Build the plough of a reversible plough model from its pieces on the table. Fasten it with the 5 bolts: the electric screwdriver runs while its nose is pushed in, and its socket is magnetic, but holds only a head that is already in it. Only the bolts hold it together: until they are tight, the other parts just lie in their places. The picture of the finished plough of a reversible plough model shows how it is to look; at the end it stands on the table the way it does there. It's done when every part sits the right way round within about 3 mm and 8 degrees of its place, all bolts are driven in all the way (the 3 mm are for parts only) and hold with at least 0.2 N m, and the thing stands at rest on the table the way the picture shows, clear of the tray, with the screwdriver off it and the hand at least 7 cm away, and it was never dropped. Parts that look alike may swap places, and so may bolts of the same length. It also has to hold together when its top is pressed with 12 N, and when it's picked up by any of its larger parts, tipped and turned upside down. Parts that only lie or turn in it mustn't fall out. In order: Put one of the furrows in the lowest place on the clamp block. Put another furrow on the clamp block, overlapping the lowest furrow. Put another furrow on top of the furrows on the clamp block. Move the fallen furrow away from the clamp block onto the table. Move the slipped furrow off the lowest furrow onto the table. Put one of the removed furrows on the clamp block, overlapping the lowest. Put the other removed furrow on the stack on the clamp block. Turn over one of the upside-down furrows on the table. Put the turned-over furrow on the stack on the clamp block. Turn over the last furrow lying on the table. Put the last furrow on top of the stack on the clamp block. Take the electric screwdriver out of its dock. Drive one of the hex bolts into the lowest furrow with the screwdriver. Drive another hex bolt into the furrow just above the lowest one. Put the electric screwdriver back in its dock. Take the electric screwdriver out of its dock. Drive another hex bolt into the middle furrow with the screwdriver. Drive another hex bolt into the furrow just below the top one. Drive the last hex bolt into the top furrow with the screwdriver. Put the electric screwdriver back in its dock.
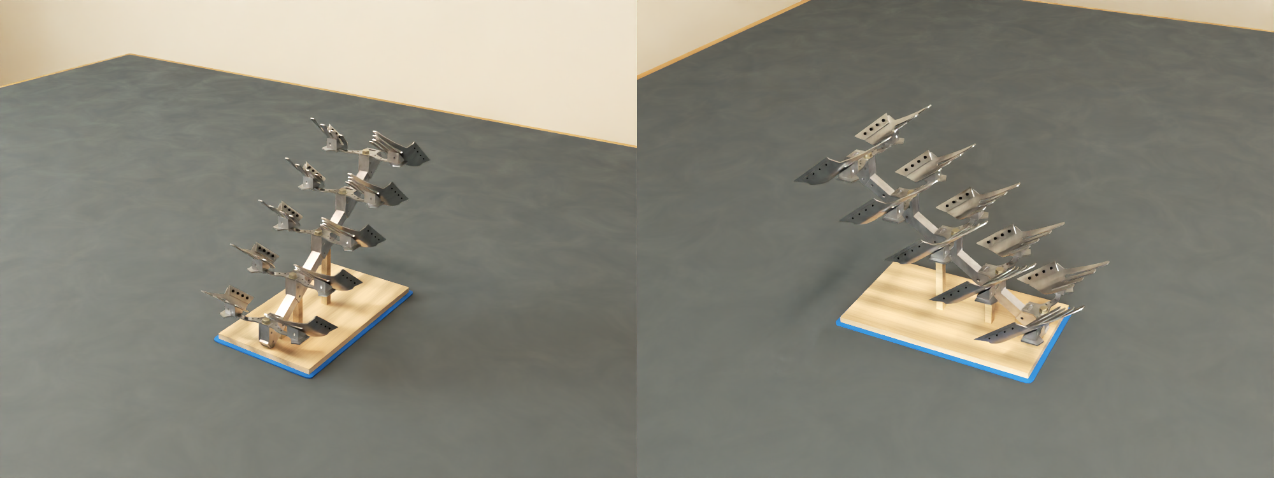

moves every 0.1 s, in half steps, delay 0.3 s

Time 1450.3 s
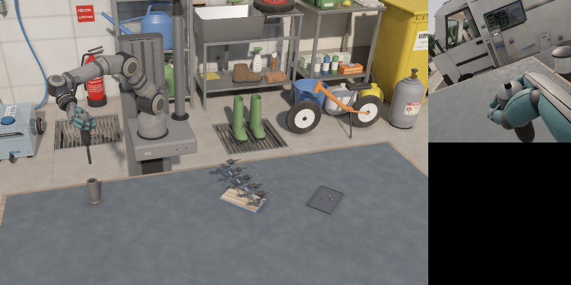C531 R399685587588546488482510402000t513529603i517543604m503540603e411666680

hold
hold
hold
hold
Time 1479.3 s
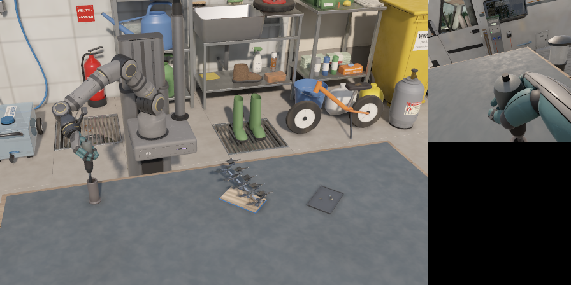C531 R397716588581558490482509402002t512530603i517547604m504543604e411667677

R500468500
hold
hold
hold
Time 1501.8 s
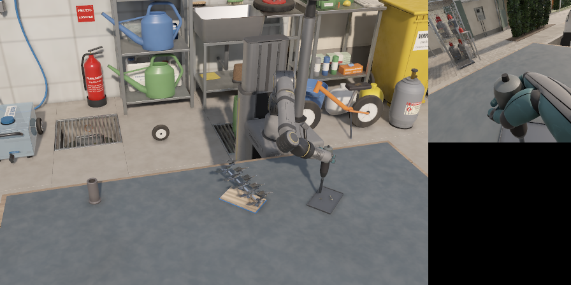C531 R611726606544555571580512441001t513530603i517546604m504542603e571675662

hold
hold
Rt500504499
hold
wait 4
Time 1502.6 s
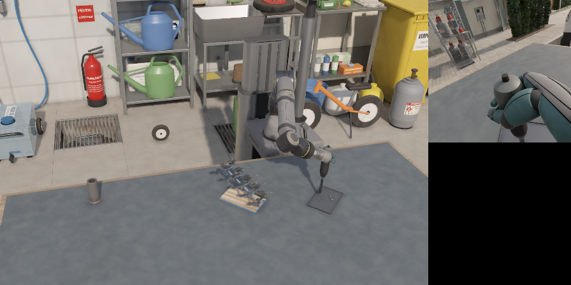C531 R611726606544555571580512441001t513531603i517546604m504542603e571675662

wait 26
Rt501503500
hold
hold
Rt501505499
hold
hold
hold
hold
hold
hold
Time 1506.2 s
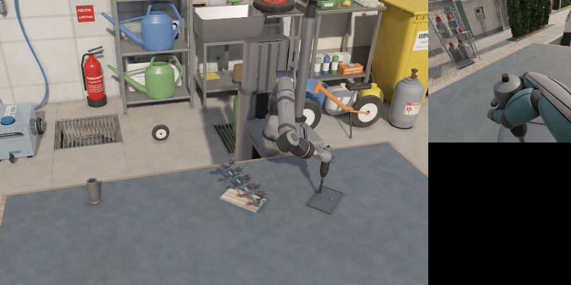C531 R611726606544555571580512441002t512530604i517546604m504542604e571675662

hold
hold
Rm500500501
hold
hold
Rm500499499
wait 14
R499498496
R497500488
R497504480
R494506472
R496508470
R496508470
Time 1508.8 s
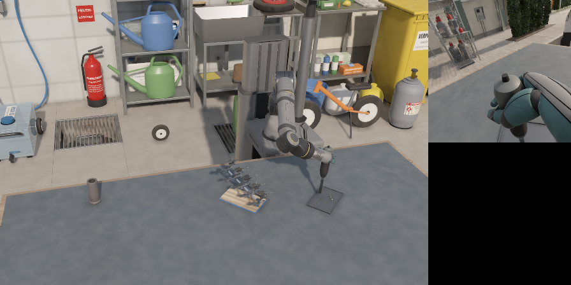C531 R611726605544555571580512441002t512530604i517546604m504542603e571675662

R496506476
R497504482
hold
R498500494
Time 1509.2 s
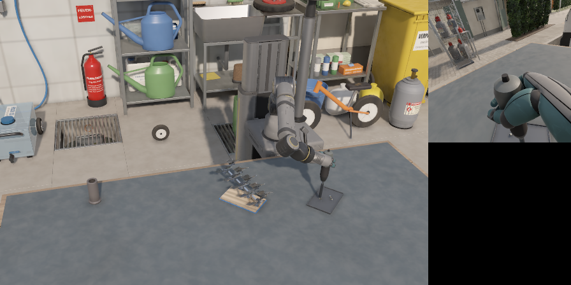C531 R610728601544555571580512441002t512530604i517546604m504542603e570679658

hold
hold
hold
hold
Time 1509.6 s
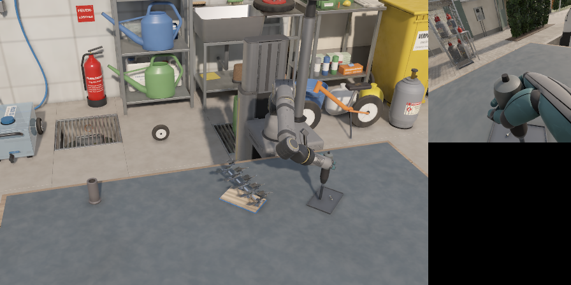C531 R610729599544555571580512441002t512530604i517546604m504542603e570681656

hold
Rt502505498i500498499
R500502500
R500504500
R501508498t501504499
R499508498
R500510500
R500510500
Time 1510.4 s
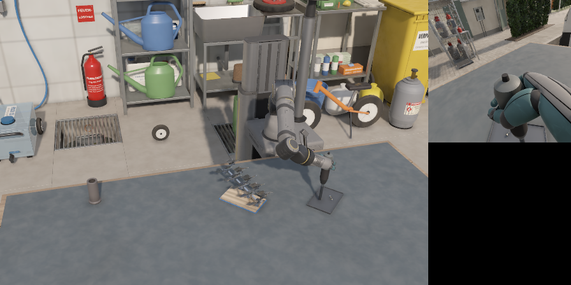C531 R610729599544555571580512441000t513531603i517545603m504542603e570682656

R500510500
R500508500t500504499
R498496501
hold
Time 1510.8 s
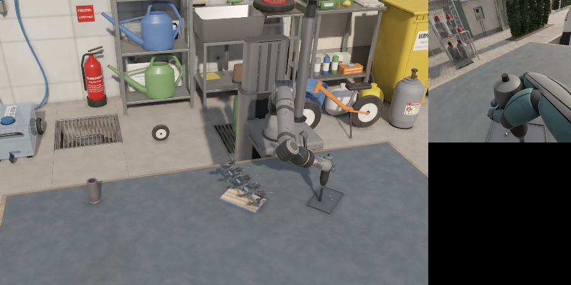C531 R610731599544555571580512441000t513531603i517545603m504542603e570682656

hold
R500498500
hold
hold
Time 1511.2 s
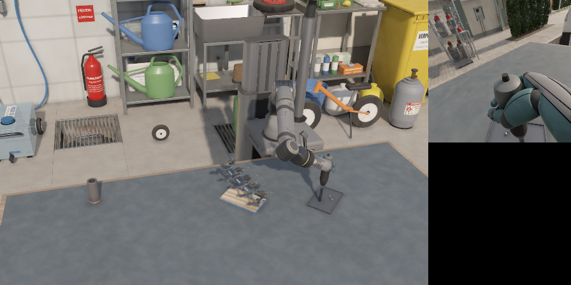C531 R610731599544556570580512441000t513531603i517545603m504542603e570682656

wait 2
R500496500i500499500
R502494501
R505494503
R508494506i500498500
R508496506t501503500
R508496508
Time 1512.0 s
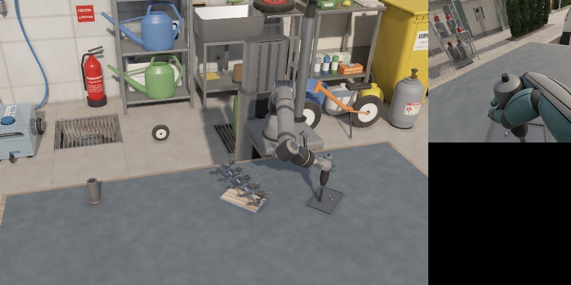C531 R610731599544555571580512441000t512531603i517546604m504542603e570682656

R508496506i500497499
R508496508t501505499
R508498508
R507498509
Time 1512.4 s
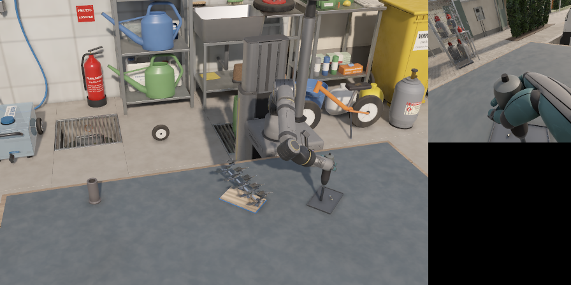C531 R611730600544555571580512441002t512530603i517547604m504542603e570681656

R505498509
R503498512
R501498512
R501498512
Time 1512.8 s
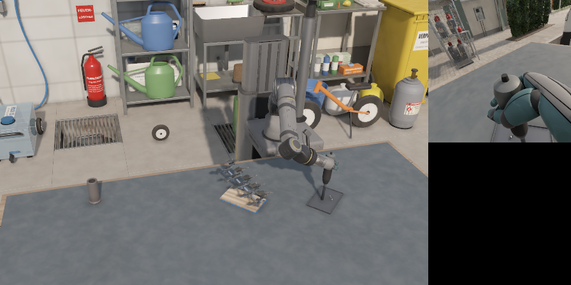C531 R613730601544555571580512441002t512530604i517546604m504542603e571680657

R499498511
R499498511
R496498509
hold
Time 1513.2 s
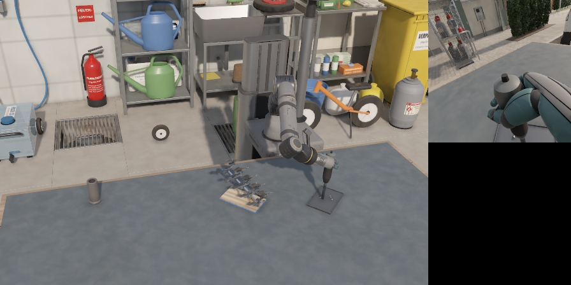C531 R613730603544555571580512441002t512530604i517546604m504542603e571678659

R498496501
R499494498
R499488498
R499484502
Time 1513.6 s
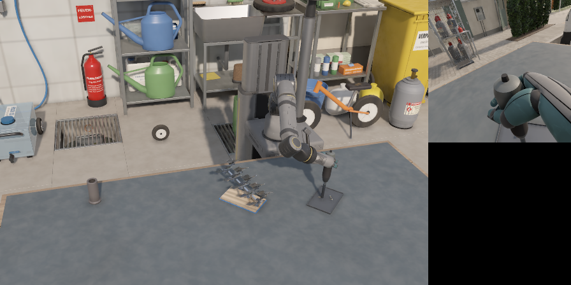C531 R613730604545555570580512441002t512530604i517546604m504542603e571677660

R495480512
R491480521501500498500
R489482528
R490486525
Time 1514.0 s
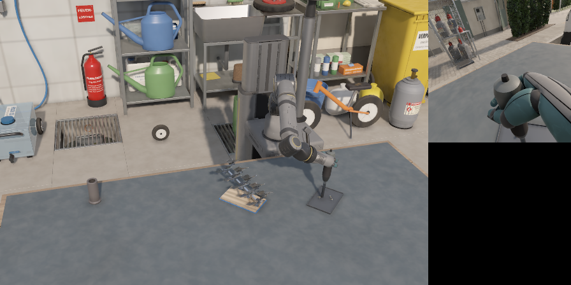C531 R613729604544555571580512441002t512530604i517546604m504542603e571677660

R493490519
R496494509
hold
Rt502505498
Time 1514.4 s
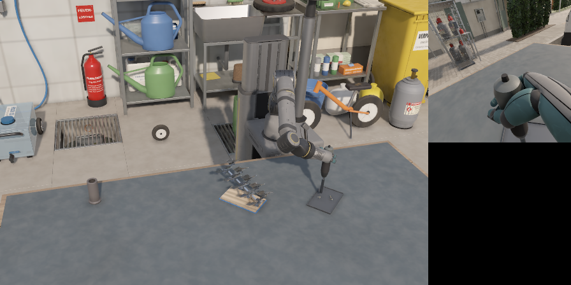C531 R612727608545554571580511441002t512530604i517546604m504542603e571674663

hold
hold
Rt501504499
hold
hold
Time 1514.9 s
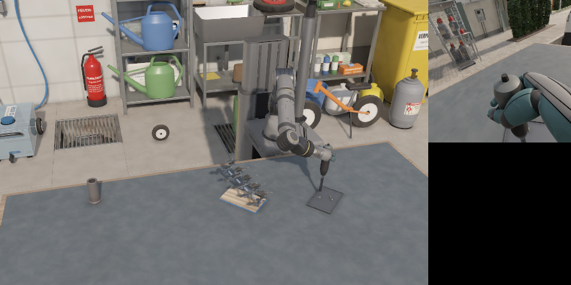C531 R612726609545554571580511441000t513531603i517546604m504542603e570673664

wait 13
Rt500503499
hold
hold
hold
hold
hold
hold
hold
hold
hold
hold
hold
Rt501503500
hold
hold
Rt502504499
Rt502505499
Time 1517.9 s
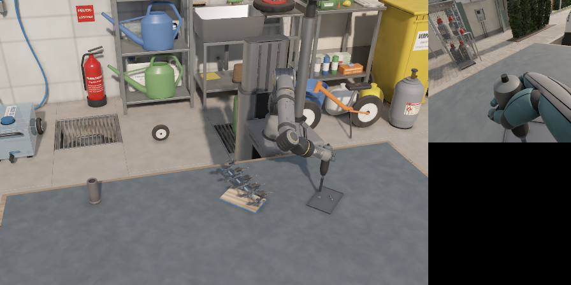C531 R612726609545554571580511441001t512530603i517546604m504542603e571673664

hold
hold
Rt501504499
hold
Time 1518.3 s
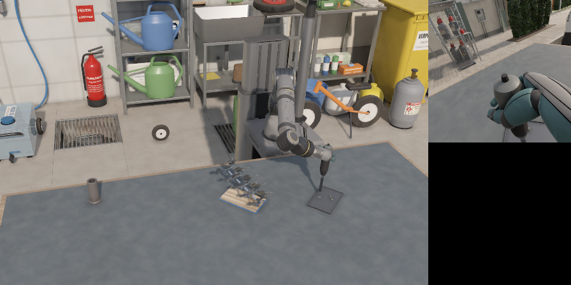C531 R612726609545554571580511441002t513530603i517546604m504542603e571673664

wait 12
Rt500504499
hold
hold
Rt501504499
hold
hold
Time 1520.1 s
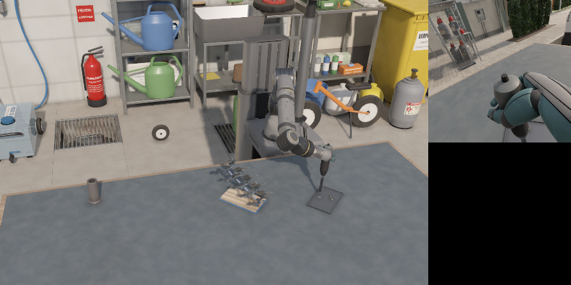C531 R612726609545554571580511441001t512530603i517546604m504542603e571673664

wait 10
Rt502504499
hold
hold
Rt501504499
hold
hold
hold
hold
hold
hold
hold
hold
Rt500504499
hold
hold
Rt501504499
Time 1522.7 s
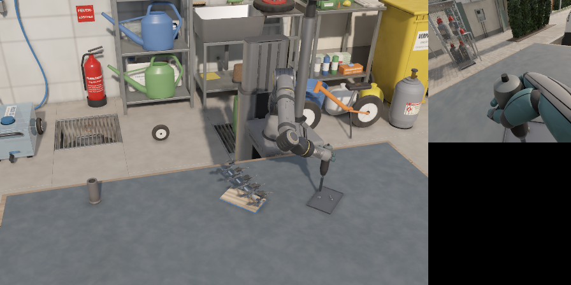C531 R611726609545554571580511441001t513530603i517546604m504542603e571673664

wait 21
Rt502504499
hold
hold
Rt501504499
hold
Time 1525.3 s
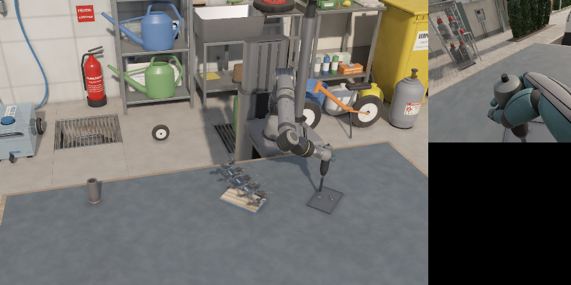C531 R612726609545554571580511441001t513530603i517546604m504542603e571673664

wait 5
Rt500504499
hold
hold
hold
R499498496
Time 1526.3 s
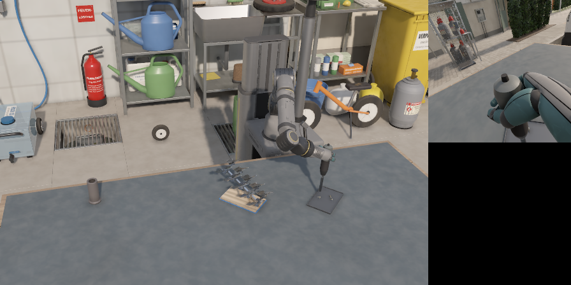C531 R612726609545554571580511441001t513530603i517546604m504542603e571673664

R497500490
R497504482
R495508474t501504499
R493508469
R491508467
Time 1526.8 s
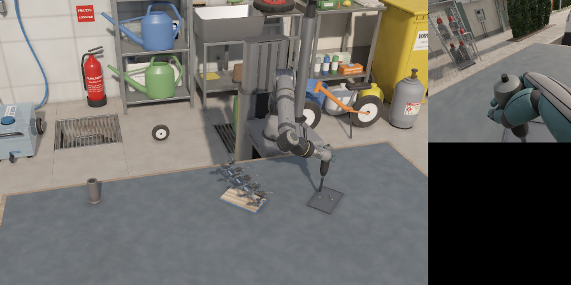C531 R611726608545554571580511441001t512531603i517546604m504542603e570673664

R493508473
R494510479
R497510488
R498508494
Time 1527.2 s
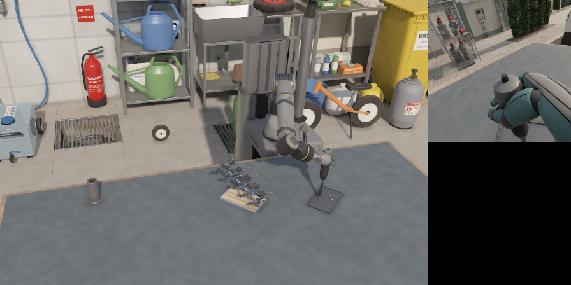C531 R610728604545554571580511441001t512531603i517546604m504542603e570677660

R499504498
hold
hold
hold
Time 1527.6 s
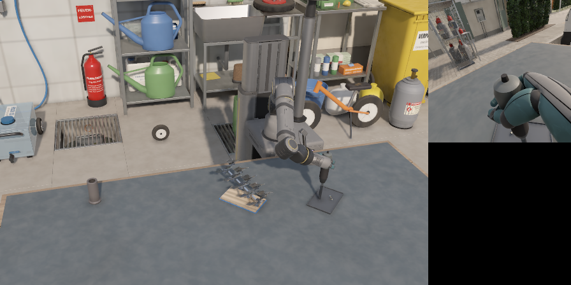C531 R610730602545554571580511441001t512531603i517546604m504542603e570680658

hold
R500498500
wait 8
R501498502
R501498504t502504499
R502498508
R504498507
R505498509t501504499
R507498509
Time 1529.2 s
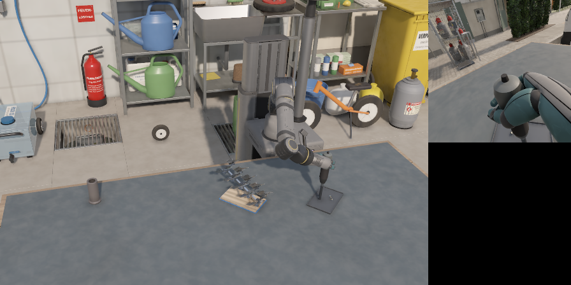C531 R610730602545554571580511441001t513531603i517546604m504542603e570680658

R507498509
R505496509
R503498510
R503498510t500504499
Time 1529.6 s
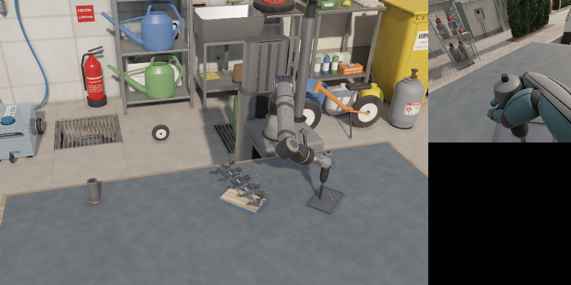C531 R611730603545554571580511441001t513530603i517546604m504542603e570678659

R501500510
R501500510
R499498511
R498496509
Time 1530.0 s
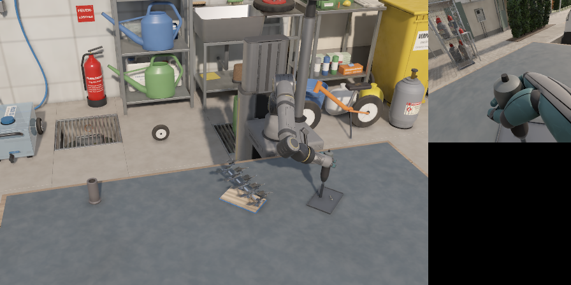C531 R612730605545554571580511441001t513531603i517546604m504542603e570677660

R498496509
R497498505
hold
R498498499
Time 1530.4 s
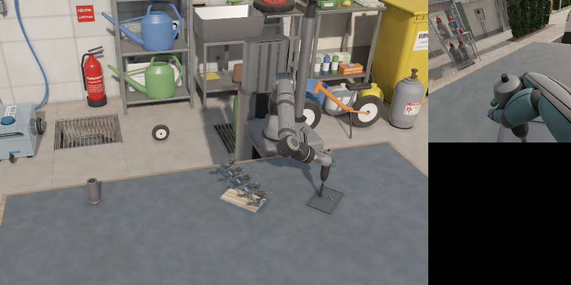C531 R612730606545554571580511441001t512531603i517546604m504542603e570676661

R499492496
R499486498500500500500
R496480509502500499500
R493478519504500499500
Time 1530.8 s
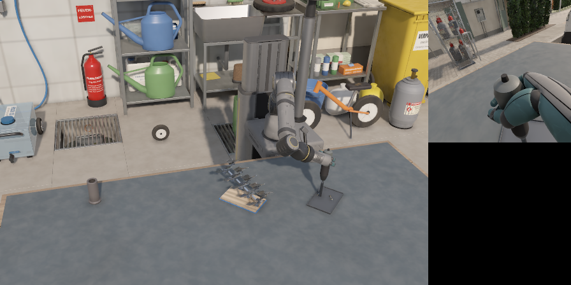C531 R612730607545554571580511441001t512531603i517546604m504542603e570675661

R490480525
R490484525503500497500
R493490519
hold
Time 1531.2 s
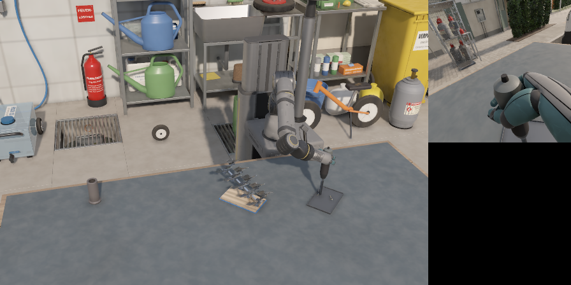C531 R611728608545553572580511441001t512531603i517546604m504542603e570675662

hold
hold
hold
Rt501503499
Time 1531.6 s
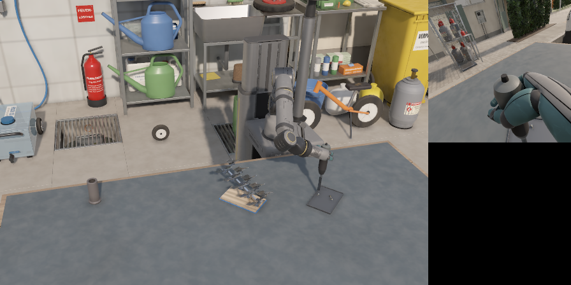C531 R610726611546551572580511441001t512531603i517546604m504542603e570672665

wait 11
Rt502504499
hold
Ri500497499
hold
hold
Rt501503499
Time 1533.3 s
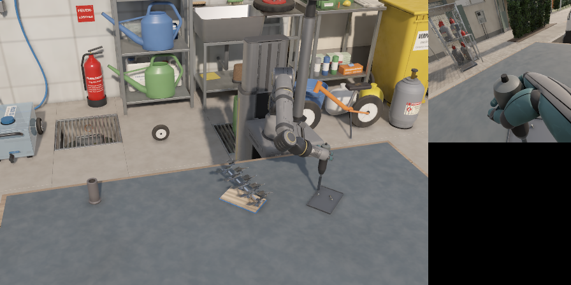C531 R610726611546551572580511441001t513531603i517546604m504542603e570672665

hold
hold
Rt499503499
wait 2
Rm500500501
Rt501503500
hold
Rm500500499
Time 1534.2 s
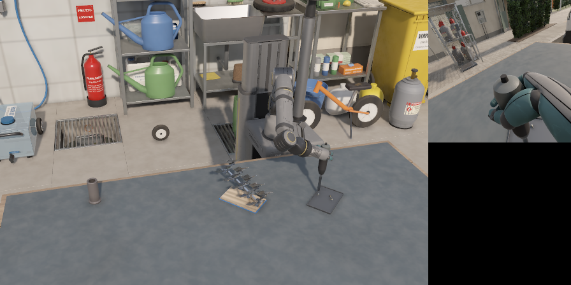C531 R610726611546551572580511441000t512531603i518545604m504542603e570672665

Rt502504499
hold
hold
hold
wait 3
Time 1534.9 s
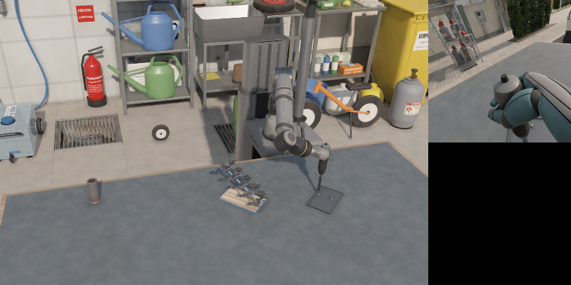C531 R610726611546551572580511441001t512531603i518545604m504542603e570672665

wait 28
R499498498t502504499
R502500493
R505502486
R510506476
R511508474
R510512476
R505514482
R503512489
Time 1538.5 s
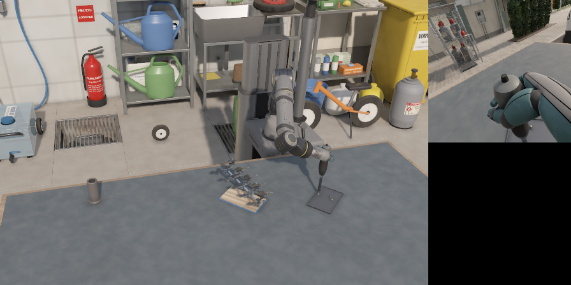C531 R611727610546551572580511441001t513531603i518545604m504542603e570674663

R500508494
Rt501504499
hold
hold
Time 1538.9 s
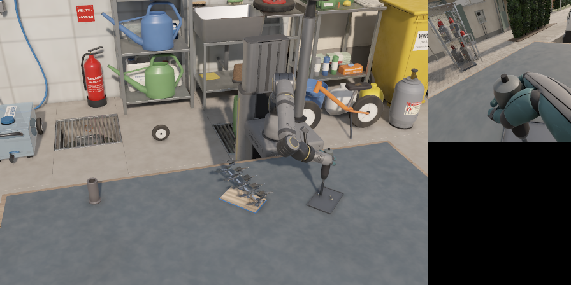C531 R612729606546551573580511441001t513531603i518545604m504542603e570677660

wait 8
Rt500504499
hold
hold
R496498501
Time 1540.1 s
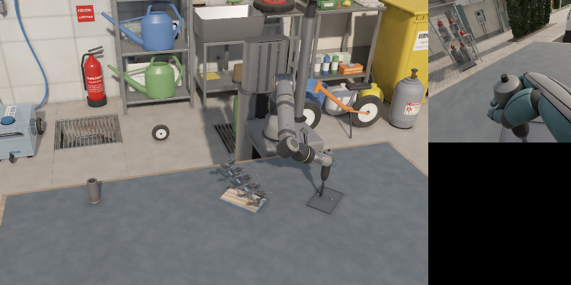C531 R612730606546551572580511441001t513531603i518545604m504542603e570677660

R497498503
R495498505
R494498508
R494498510
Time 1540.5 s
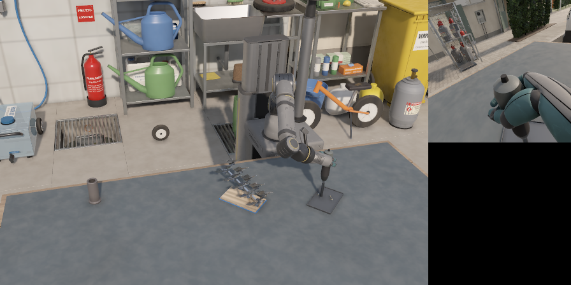C531 R612730606546551572580511441000t512531603i518545604m504542603e570677660

R494498510
R496498507t502504499
hold
R501498502
